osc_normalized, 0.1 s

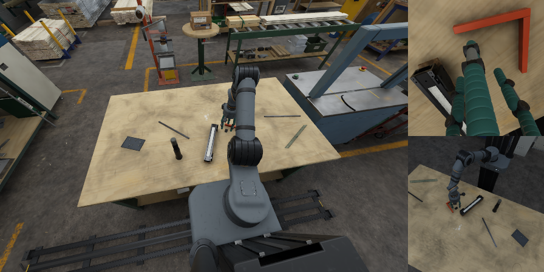R 600 -131 63, -1 1 -100, 2 -100 -1, 64. Base. Camera 10 156 868, 55 -10 -83, -18 -98 0

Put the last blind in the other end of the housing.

[0.000, 0.000, -0.003, 0.000, 0.000, -0.042, -0.05, 0.000, 0.000, 0.000]
